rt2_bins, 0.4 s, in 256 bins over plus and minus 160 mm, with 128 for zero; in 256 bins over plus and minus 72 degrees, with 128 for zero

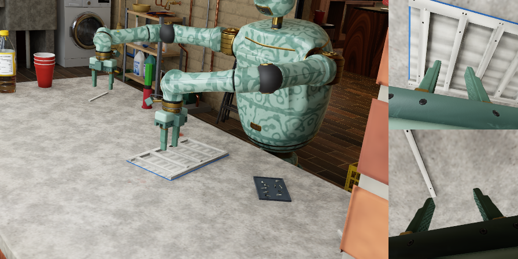R 505 -617 840, 0 0 -100, -52 85 0, 70. L 618 52 824, 0 0 -100, -97 -23 0, 44. Base. Camera 1510 1236 1415, -60 -72 -34, -78 62 9

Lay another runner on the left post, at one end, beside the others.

0 128 128 128 128 128 128 93 128 128 128 128 128 128 154 127 84 128
